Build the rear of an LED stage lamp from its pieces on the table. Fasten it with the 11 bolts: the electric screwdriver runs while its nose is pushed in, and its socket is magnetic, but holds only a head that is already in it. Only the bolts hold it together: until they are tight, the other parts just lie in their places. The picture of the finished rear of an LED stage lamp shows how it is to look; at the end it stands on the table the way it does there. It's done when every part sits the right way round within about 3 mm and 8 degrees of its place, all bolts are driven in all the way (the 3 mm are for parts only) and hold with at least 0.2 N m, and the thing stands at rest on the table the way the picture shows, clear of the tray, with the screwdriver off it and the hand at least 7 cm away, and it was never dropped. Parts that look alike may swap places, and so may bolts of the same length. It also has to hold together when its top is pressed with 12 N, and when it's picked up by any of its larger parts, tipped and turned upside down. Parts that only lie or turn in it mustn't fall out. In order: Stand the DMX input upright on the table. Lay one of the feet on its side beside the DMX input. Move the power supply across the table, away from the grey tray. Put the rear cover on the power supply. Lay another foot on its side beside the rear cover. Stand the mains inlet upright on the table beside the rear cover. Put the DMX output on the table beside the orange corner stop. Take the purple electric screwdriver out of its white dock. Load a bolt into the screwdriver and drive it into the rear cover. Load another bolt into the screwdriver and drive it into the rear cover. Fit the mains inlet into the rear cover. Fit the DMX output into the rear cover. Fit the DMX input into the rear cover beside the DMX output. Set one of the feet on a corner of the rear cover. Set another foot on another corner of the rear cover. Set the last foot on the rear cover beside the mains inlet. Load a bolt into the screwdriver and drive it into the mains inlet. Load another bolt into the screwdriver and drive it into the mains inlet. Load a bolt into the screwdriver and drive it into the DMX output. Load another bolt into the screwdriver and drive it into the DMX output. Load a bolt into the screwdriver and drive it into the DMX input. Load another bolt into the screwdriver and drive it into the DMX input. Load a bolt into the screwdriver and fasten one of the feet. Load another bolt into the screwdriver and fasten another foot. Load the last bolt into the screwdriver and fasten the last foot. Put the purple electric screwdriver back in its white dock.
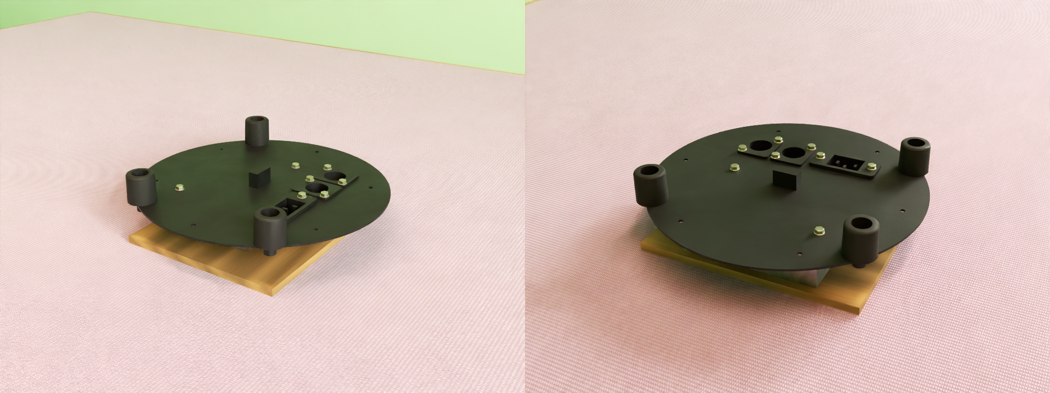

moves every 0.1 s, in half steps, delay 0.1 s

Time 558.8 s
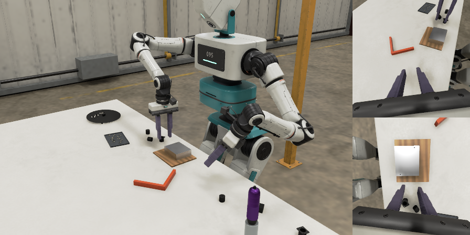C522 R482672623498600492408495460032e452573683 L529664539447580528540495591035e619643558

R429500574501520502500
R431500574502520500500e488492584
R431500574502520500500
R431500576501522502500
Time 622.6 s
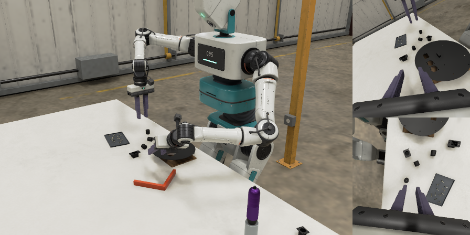C522 R458662658500600491420494440030e454575729 L483672568458564564590524535047e584634540

L578498432476520507500
L576498432474520506500
L576498432476520505500
L576496432476520505500
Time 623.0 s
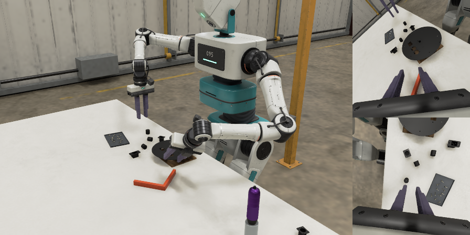C522 R458662658500600491420494440030e454575729 L500671552463574556593534516047e596626535

L573496433476522505500
L575496436477522503500
L575496436477522503500e545464492
L575494434479522503500
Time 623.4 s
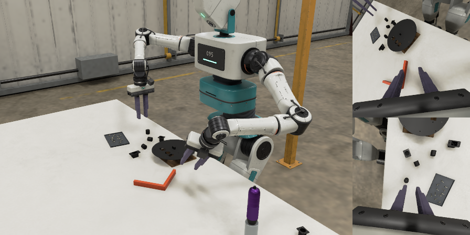C522 R458662658500600491420494440030e454575729 L516670537469583547592538493047e607617532

L578494432479524501500
L578496432479524501500
L577496434479524501500
L575494434479524501500
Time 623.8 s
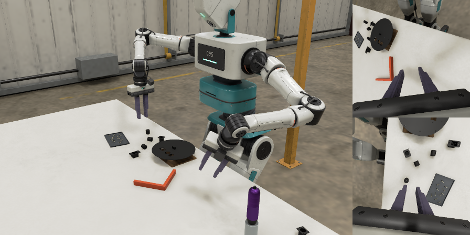C522 R458662658500600491420494440030e454575729 L531669523475588540589537473047e617606531

L576494432480524499500
L576496430480526499500
L576496430480526497500
L574496431480526497500
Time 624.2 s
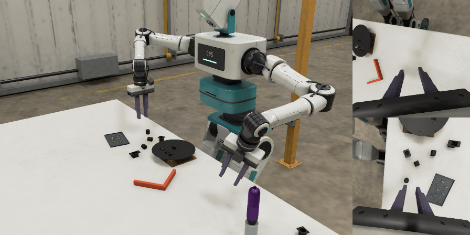C522 R458662658500600491420494440030e454575729 L548668507482594530582531451047e623595531

L574496429480526497500
L576496430481526495500
L578494430482526496500
L579492428482526496500
